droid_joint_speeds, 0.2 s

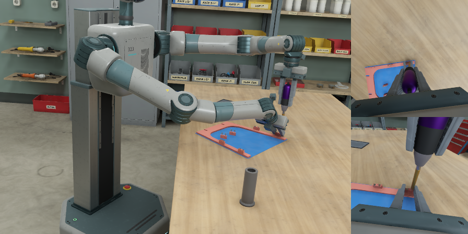R joints 66 -8 -67 48 -89 52 -48, 710 300 27, 5 79 -61, 100 -6 0, 28. L joints 91 38 -80 75 -93 101 -56, 718 302 169, 0 1 -100, 100 -6 0, 34. Torso joints 600. Base. Camera 1167 -1331 632, -50 80 -33, 84 54 6

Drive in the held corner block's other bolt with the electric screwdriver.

[0.00, -0.01, 0.00, -0.01, 0.00, 0.00, -0.01, 1.00, -0.02, 0.00, -0.01, -0.01, -0.01, -0.02, -0.01, 1.00, 0.000, 0.000, 0.000, 0.00]
